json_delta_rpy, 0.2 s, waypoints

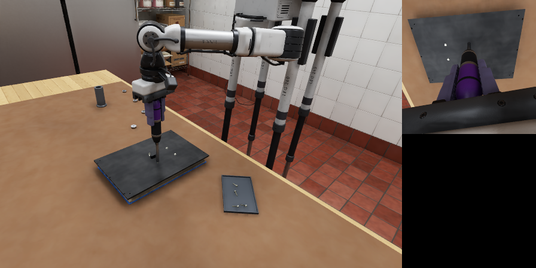R 771 108 193, 0 0 -100, 98 17 0, 29. Base. Camera 1101 642 529, -59 -61 -52, -74 67 6

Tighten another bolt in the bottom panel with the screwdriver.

{"arm": {"position": {"x": 0.0, "y": 0.0, "z": -8.0}, "rotation": {"roll": 0.3, "pitch": 0.1, "yaw": 0.0}, "grip": 0.00}, "base": {"forward": 0.0, "left": -0.4, "turn_left": 0.0}}
